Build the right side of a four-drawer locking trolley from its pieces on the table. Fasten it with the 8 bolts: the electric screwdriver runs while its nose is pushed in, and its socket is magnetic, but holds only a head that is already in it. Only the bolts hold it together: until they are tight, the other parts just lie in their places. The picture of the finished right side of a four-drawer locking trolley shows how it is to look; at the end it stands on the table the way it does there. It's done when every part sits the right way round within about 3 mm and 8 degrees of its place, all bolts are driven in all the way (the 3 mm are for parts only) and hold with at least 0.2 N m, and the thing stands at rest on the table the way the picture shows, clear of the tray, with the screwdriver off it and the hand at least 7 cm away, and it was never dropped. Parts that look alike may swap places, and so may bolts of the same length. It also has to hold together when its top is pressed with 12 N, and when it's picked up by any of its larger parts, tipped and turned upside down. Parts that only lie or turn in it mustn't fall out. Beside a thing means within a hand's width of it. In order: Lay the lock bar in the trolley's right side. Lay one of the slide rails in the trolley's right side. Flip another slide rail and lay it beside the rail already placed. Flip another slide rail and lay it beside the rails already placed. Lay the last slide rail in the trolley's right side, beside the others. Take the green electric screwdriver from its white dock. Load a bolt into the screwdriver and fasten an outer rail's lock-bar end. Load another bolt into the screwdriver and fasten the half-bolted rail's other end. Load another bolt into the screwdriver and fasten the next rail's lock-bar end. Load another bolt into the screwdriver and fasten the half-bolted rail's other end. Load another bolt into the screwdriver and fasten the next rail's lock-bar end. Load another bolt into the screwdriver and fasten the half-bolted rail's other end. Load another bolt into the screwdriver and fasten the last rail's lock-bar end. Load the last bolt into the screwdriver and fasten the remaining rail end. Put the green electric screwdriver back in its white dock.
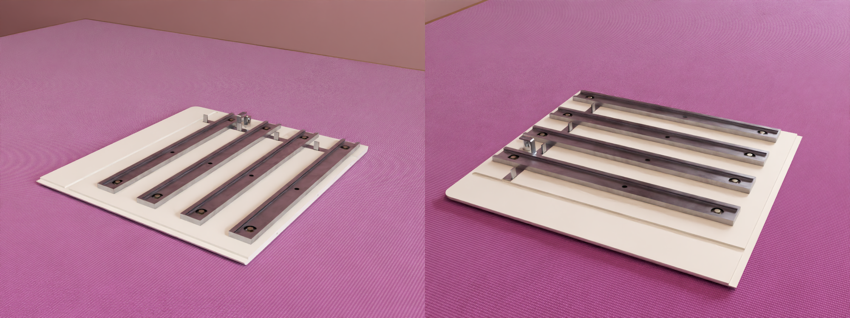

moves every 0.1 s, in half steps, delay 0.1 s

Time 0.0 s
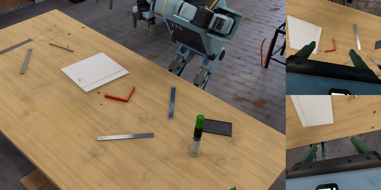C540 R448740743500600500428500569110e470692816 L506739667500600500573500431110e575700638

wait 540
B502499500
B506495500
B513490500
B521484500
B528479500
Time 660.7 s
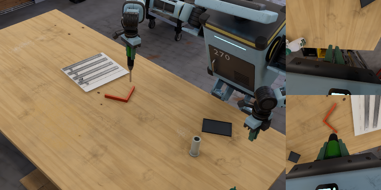C540 R494761636500600500441500581033e506711712 L619767503500600501580500560009e695700507

R563490411e468454420
R563490411
R560486409
R560488412e482462402
R560486412
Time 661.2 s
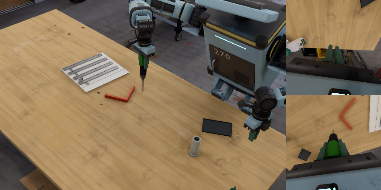C540 R510759612500600500441500581033e499700688 L619767503500600501580500560009e695700508

R561484415
R561486415e503466397
R560486412 Le500504500
R560488409e517474396
R563492411501500498500
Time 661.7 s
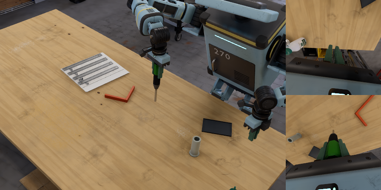C540 R527757589500600501442500581033e500693660 L619768503500600501580499560009e695701507

R562480409
R563492416e534486402
R562492418 Le500502500
R562490418e545490411
R560494417 Le501508498
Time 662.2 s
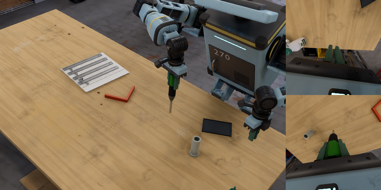C540 R544755566501600501442499581033e510690633 L619768503500600501580499560009e695700508

R561480410
R564496414e564506414
R562484413
R561486415
R556488421
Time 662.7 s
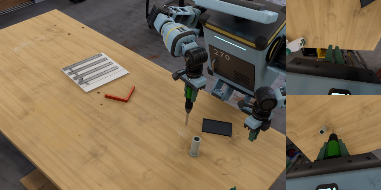C540 R561751542500600500442500581033e528690611 L619767503500600501580500560009e695701507

R549492429e574510442
R534502450
R520512472
R506516489
R498512499
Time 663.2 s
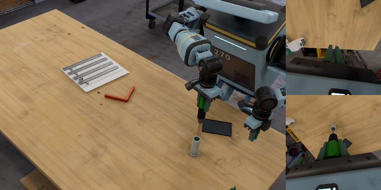C540 R569752530500600500442500581033e540694601 L619767503500600501580500560009e695701507

hold
hold
hold
R500498500
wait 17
R500500500
R500508500
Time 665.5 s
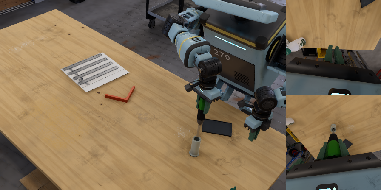C540 R569753530500600500442500581033e540694601 L619767503500600501580500560009e695701507

R498516499
R498524499
R498532499
R500546500
R500554500e499524493
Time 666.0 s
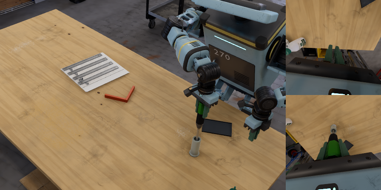C540 R569762530500600500442500581033e539699600 L619767503500600501580500560009e695701507

R499560502
R499558502500500500500
R499554502
R501538498
R501522498e505508496
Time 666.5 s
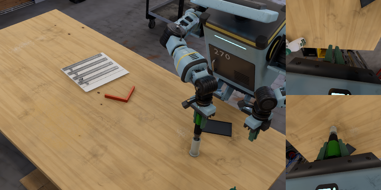C540 R568777530500600500442500581033e538707599 L619767503500600501580500560009e695700507

R500512500
R500506500
R499506502
R500506500
R500506500
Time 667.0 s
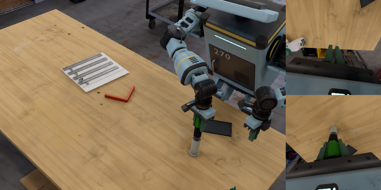C540 R569779530501600500442500581033e539708599 L619767503500600501580500560009e695700507

hold
R498500499
R498500499
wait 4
R498502499499500502514
R498502499499500502513
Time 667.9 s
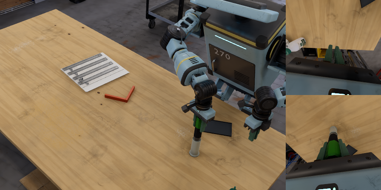C540 R569780530501600500442500581034e539708599 L619767503500600501580500560009e695700507

hold
hold
R500498500
R500490500
R500478500500500500504
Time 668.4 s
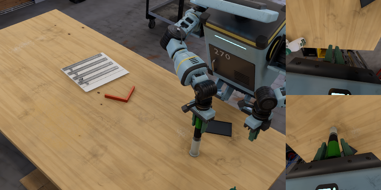C540 R568780530500600500442500581046e539708599 L619767503500600501580500560009e695700507

R500464500
R500448500500500500507
R500432500e502460505
R499428502500500500503 Le500502500
R502434501
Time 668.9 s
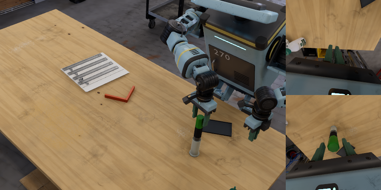C540 R568765530500600500442500581058e539700600 L619767503500600501580499560009e695701507

R501440498
R500466500503500499500
R500474500
R502486501
R500494500500500500505
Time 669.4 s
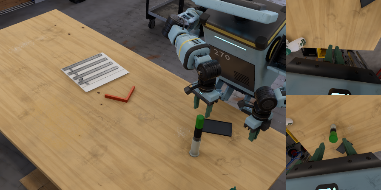C540 R569755530500600501442500581058e540695601 L619767503500600501580500560009e695700507

hold
R500500500500500500496
R500500500
hold
hold
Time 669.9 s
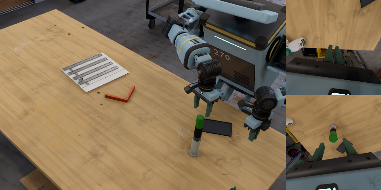C540 R569755530500600501442500581059e540695601 L619767503500600501580500560009e695700507

hold
hold
hold
hold
hold
